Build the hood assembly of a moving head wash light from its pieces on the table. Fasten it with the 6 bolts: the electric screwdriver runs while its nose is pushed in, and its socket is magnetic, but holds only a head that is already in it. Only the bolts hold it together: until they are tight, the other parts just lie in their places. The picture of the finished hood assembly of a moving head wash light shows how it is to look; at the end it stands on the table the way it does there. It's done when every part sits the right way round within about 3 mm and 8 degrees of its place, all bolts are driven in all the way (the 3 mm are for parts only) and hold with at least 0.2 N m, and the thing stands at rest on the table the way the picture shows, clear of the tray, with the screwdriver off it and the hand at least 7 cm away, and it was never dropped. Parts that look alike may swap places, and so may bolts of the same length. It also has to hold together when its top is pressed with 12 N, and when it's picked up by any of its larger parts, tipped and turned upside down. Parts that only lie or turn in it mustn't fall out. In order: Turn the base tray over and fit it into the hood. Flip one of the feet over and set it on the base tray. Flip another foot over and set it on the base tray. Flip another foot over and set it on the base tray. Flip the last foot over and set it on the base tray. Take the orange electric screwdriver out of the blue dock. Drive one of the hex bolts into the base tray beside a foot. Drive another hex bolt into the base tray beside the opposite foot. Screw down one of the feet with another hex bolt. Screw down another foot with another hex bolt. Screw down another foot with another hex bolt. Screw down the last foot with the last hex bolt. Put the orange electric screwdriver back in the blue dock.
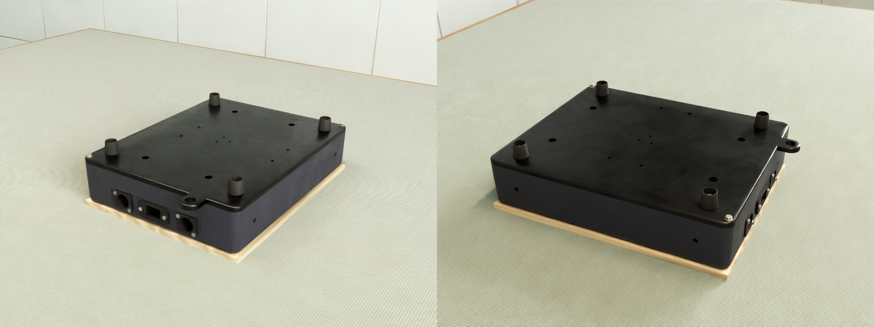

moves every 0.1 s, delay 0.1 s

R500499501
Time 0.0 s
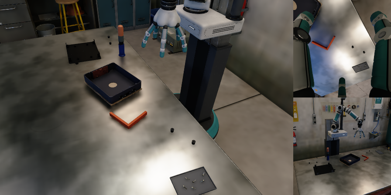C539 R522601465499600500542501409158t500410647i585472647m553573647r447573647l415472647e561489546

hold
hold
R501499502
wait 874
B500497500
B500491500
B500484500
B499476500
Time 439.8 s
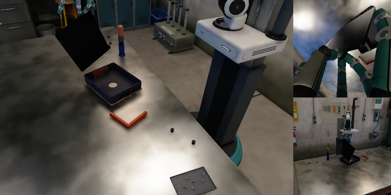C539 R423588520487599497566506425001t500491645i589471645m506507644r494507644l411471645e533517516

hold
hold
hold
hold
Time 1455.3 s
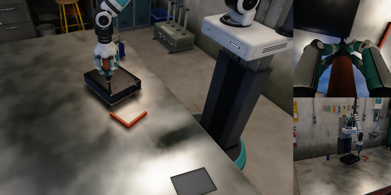C539 R457639470498600499500499400030t500478646i522493645m514519646r486519646l478493646e536513489

Rt497522487
R502503501t497522487
R502503501t497522487
R502504501t497522487
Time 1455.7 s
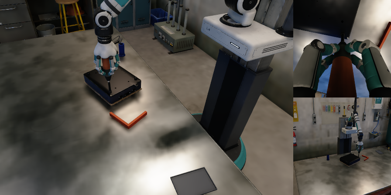C539 R457639471498600499500499400030t500478646i522493645m514519646r486519646l478493646e536513489

Rt497522487
Rt497522487
Rt497522487
Rt497522487
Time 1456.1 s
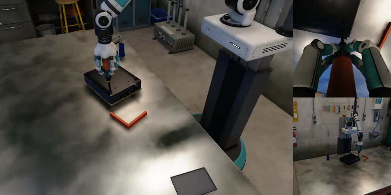C539 R457639471498600499500499400030t500478646i522493645m514519646r486519646l478493646e536513489

Rt497522487
R502504501t497522487
Rt497522487
Rt497522487
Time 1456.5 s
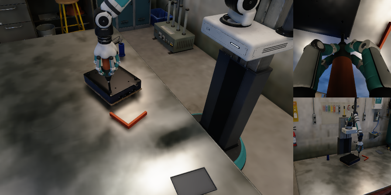C539 R457639471498600499500499400030t500478646i522493645m514519646r486519646l478493646e536513489

Rt497522487
Rt497522487
R502504501t497522487
Rt497522487
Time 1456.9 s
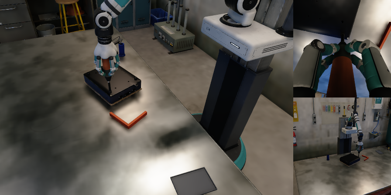C539 R457640471498600499500499400030t500478646i522493645m514519646r486519646l478493646e536513489

Rt497522487
R502504500t497522487
Rt497522487
R502504501t497522487
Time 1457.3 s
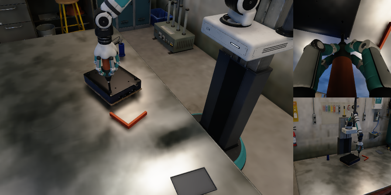C539 R457640470498600499500499400030t500478646i522493645m514519646r486519646l478493646e536514488

Rt497522487
R502504501t497522487
Rt497522487
R502504501t497522487
